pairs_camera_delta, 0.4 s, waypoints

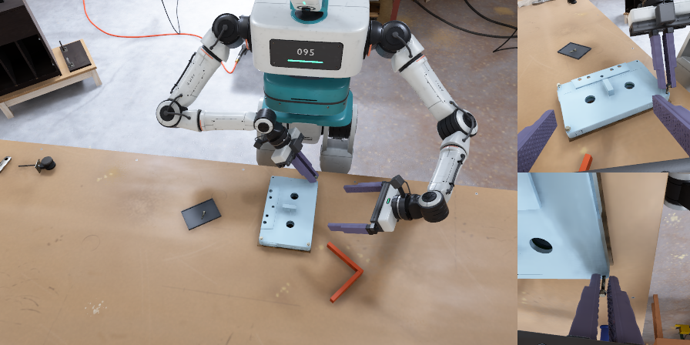R 178 14 1427, 61 66 44, 42 -74 53, 11. L 235 99 1230, -74 6 67, 42 -73 53, 128. Base. Camera 1210, -5 -60 -80

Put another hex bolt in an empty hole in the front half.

R: position x=+1 y=+2 z=+3 grip=-11 | base forward=+0 left=+0 turn_left=+0.0
